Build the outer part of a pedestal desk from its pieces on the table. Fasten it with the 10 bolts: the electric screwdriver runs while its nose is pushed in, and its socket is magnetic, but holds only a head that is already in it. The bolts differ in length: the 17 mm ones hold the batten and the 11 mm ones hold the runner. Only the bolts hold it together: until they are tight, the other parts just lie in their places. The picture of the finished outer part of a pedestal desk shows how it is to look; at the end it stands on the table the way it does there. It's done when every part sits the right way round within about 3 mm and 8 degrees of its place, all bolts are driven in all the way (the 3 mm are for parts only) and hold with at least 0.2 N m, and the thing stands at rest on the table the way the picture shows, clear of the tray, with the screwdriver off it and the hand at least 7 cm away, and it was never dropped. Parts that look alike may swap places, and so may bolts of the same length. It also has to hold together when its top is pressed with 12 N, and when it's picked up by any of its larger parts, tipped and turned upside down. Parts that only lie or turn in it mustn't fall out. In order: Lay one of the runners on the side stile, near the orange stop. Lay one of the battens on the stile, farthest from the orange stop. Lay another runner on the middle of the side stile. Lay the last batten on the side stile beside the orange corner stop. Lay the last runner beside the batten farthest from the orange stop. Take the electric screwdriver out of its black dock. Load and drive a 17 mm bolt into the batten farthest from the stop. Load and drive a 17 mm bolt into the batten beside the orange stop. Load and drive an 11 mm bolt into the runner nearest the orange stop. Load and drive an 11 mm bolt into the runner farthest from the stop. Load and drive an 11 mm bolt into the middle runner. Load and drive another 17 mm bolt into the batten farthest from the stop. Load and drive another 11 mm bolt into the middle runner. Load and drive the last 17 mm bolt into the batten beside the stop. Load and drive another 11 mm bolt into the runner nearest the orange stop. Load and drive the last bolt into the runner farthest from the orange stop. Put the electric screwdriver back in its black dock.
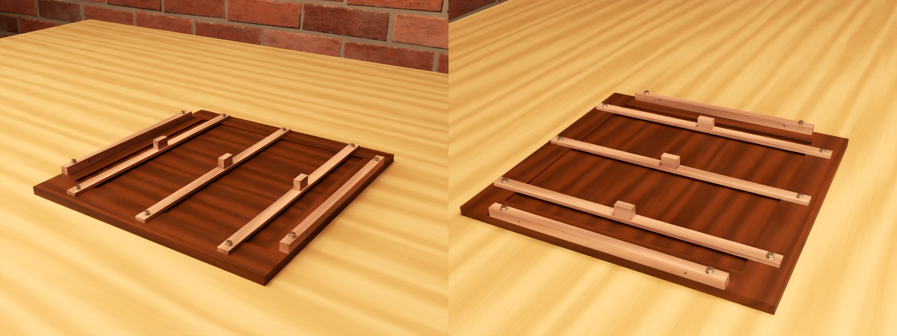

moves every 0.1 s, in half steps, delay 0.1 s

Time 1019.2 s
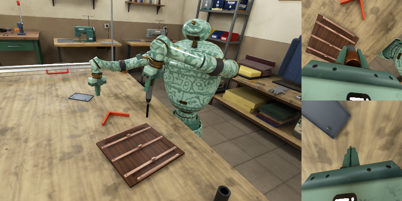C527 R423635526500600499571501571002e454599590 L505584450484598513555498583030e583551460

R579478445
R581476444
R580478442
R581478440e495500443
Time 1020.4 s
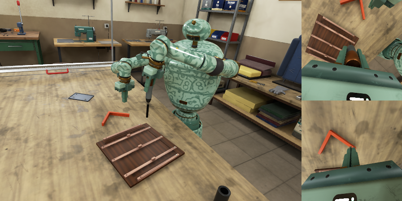C527 R473624488500600500571500571002e452591556 L505584450484598513555498583030e583551460

R553490460
R544492470
R533494480
R521494487
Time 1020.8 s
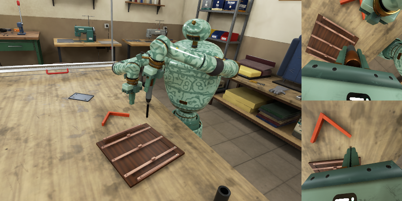C527 R484622480500600499571500571002e455589544 L505584450484598513555498583030e583551460

R510496493
R504498498
Re504506498
hold
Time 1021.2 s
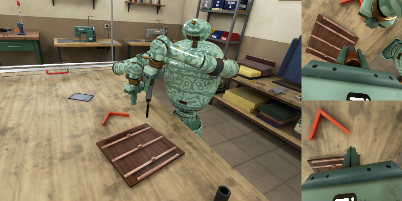C527 R486621479500600499571500571002e456588542 L505584450484598513555498583030e583551460

hold
hold
hold
hold
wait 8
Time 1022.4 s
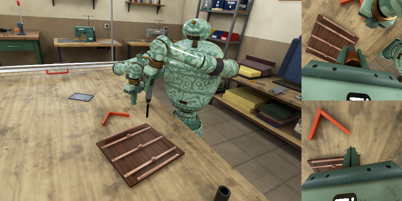C527 R486621479501600499571500571002e457589542 L505584450484598513555498583030e583551460

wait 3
B500501498
B501505491
B503511480
B505517468
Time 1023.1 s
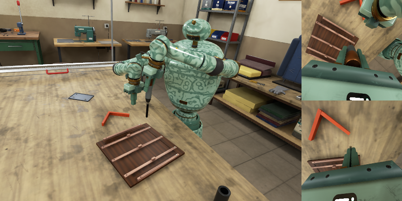C527 R486621480501600499571500570002e457589543 L505584450484598513556498583030e582551459

B506522457
B507527448
B509531439
B510534433
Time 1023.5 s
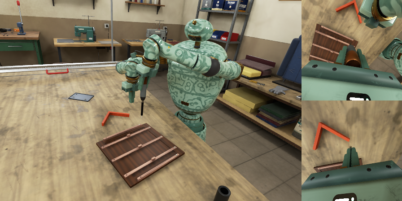C527 R482622487500600499580500561002e462589553 L497584455486598515566498575030e575551455

B511538428
B512540424
B512540422
B512539424
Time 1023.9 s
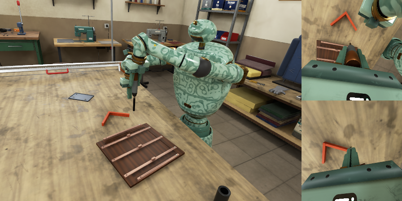C527 R478621500500600499591500542002e472589569 L486584466489598518581498559030e562551449

B512539425
B511537429
B510534435
B508530442
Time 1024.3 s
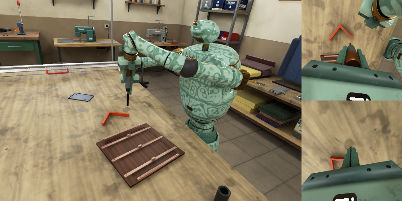C527 R477621515500600499598500520002e487589583 L477584480494598520592498539030e547551446

B507526450
B506521460
B504515470
B502509482
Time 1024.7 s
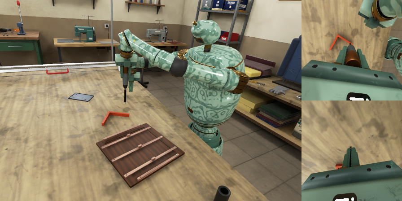C527 R478621525500600499600500505002e498589591 L473584490497598520597498525030e536551445

hold
hold
hold
hold
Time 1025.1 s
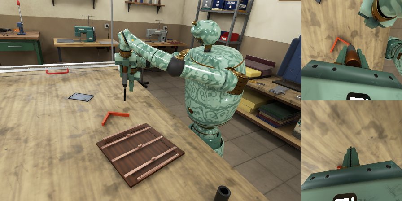C527 R478621527500600499600500502002e501589592 L472584493497598520598498521030e534551446

hold
hold
hold
hold
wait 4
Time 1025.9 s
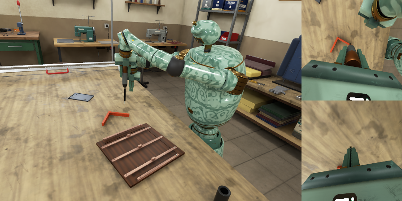C527 R478621527500600499600500502002e501589592 L472584493497598520598498522030e534551446

hold
hold
hold
hold
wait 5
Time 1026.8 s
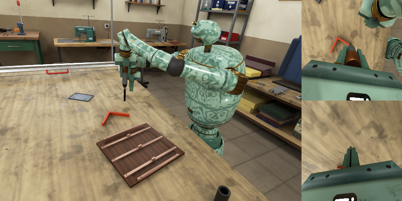C527 R478621527500600499600500502002e501589592 L472584493497598520598498522030e534551446

hold
hold
hold
hold
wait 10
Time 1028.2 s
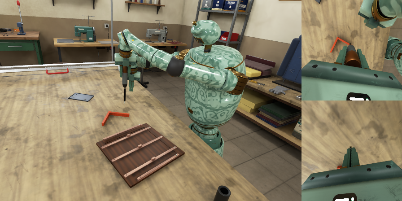C527 R478621527500600499600500502002e501589592 L472584493497598520598498522030e534551446

hold
hold
hold
hold
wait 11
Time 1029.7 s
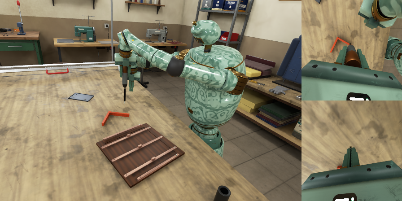C527 R478621527500600499600500502002e501589592 L472584493497598520598498522030e534551446

hold
hold
hold
hold
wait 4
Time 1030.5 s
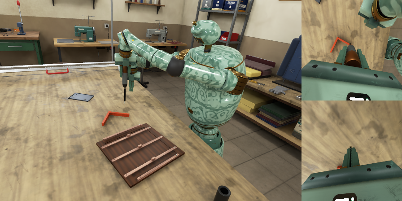C527 R478621527500600499600500502002e501589592 L472584493497598520598498522030e534551446

hold
hold
hold
hold
hold
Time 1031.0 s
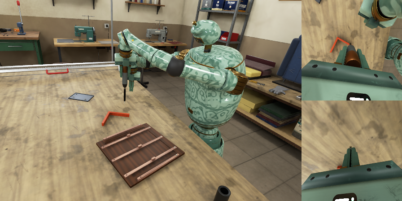C527 R478621527500600499600500502002e501589592 L472584493497598520598498522030e534551446

R503498497500498500500 L503496497
R504500490498492501500 L505498485
R505502476494482502500 L508498468
R505506461492470506500 L515500444
R507506445491458508500 L521504422500498500500
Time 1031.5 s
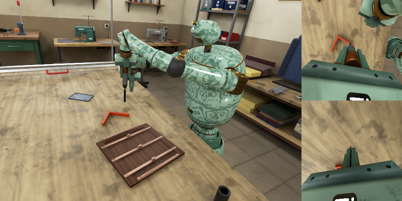C527 R479622524499600497600501509002e501590590 L473584489497598520598498522030e535552442

R509506429487446510500 L526508408
R509506420486440513500e504538442 L528506403
R511506419487440514500 L528502401
R512506421488440518500 L527500404499498498500
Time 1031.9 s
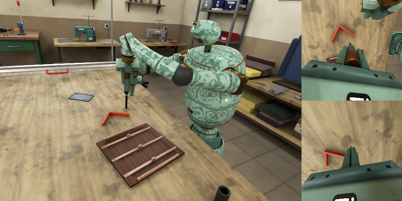C527 R480624509496599487589510545002e501598580 L478586470496598520597499523030e540554423

R512508421487440521500e525558431 L527500404
R512508421487440521500 L527502404500498500500
R511508419488440523500 L528504403
R513506418489442526500e540546426 L528504403
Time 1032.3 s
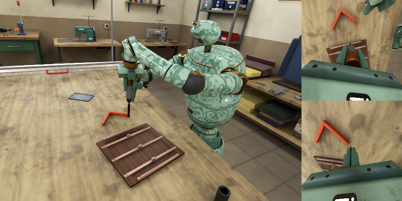C527 R483625492491596475557525578002e506609565 L483587449496598520597499524030e548557408

R514504420490442528500 L528504403500498500500
R512502421491444530500 L528502403
R509506418491444530500 L527500404499498498500
R508508416492444532500 L524500403
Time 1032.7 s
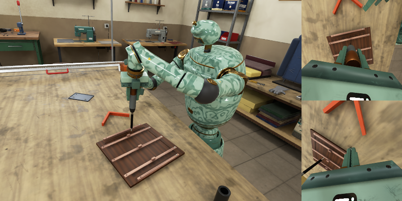C527 R485627474487592464513538592002e514617550 L489588428496598521597499525030e558559396

R509508418493446534500 L521500406500498500500
R509504420493446535500 L519500407
R510502422492446538500 L523502406
R512502421493448540500e510494472 L525504405500498500500
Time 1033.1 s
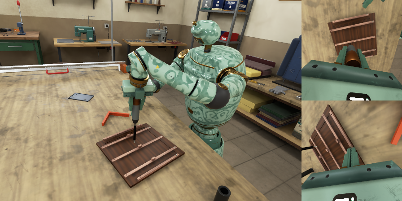C527 R488629455483587453465539585002e518617541 L494589407496598521596498526030e565560391

R514502420494450542500 L524502407
R514502420496450541500 L521502411498498501500
R514506425496452541500 L519508416
R512510432496456541500 L517514428
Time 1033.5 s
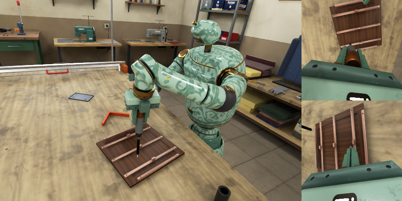C527 R491630438479579443426525562002e519614534 L499590386496598521596498527030e569561388

R511516443497462538500 L516518445
R507520456497472529500 L512520467500498500500
R504528472498484516500 L507518486
R500530485499492507500 L503512497
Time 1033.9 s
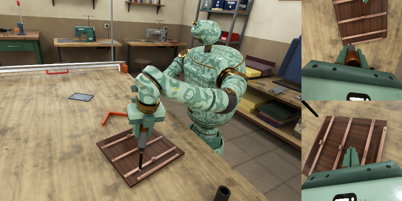C527 R493633425476572435408503539002e520611530 L502595373495598521596498528030e569563387

R500522496
R500512500
hold
hold
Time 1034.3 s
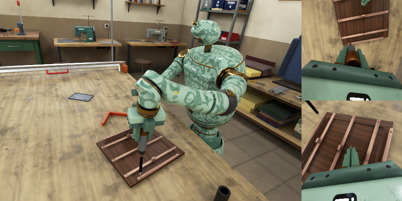C527 R493639423476571434406501535002e521612529 L502597373495598521596498528030e570564387

hold
hold
hold
hold
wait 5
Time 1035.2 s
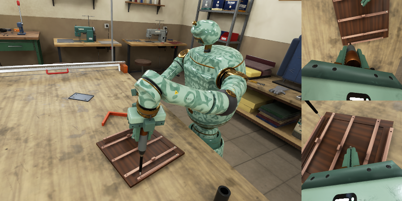C527 R493639423476571434406501535002e521612529 L502597373495598521596498528030e570564387

hold
hold
hold
hold
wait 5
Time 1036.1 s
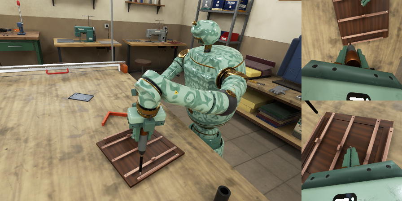C527 R493639423476571434406501535002e521612529 L502597373495598521596498528030e570564387

hold
hold
hold
hold
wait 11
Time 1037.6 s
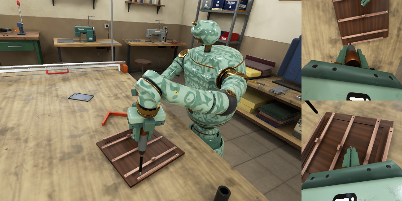C527 R493639423476571434406501535002e521612529 L502597373495598521596498528030e570564387

hold
hold
hold
hold
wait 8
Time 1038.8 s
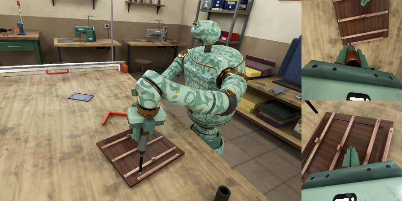C527 R493639423476571434406501535002e521612529 L502597373495598521596498528030e570564387

hold
hold
hold
hold
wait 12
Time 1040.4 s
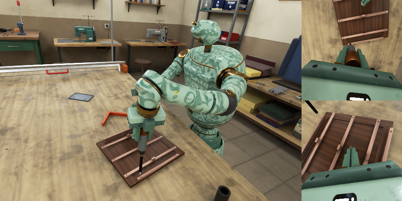C527 R493639423476571434406501535002e521612529 L502597373495598521596498528030e570564387

hold
hold
hold
hold
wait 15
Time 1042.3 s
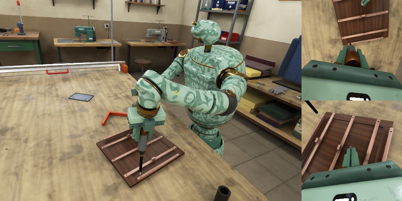C527 R493639423476571434406501535002e521612529 L502597373495598521596498528030e570564387

hold
hold
hold
hold
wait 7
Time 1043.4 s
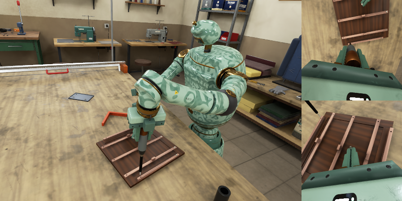C527 R493639423476571434406501535002e521612529 L502597373495598521596498528030e570564387

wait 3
L503498501
L506500498
L508504494
L507504495
L503504497
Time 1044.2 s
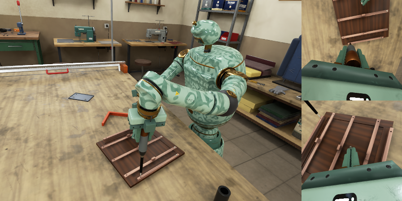C527 R493639423476571434406501535002e521612529 L503597372495598521596498528030e571564386

L502502499
L503500501
L503500501
L503500501
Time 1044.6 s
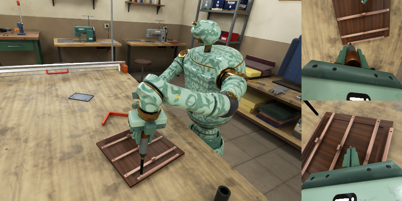C527 R493639423476571434406501535002e521612529 L503599372495598521596498528030e571565386

L503500501
L500500500
L500502500
L501504502
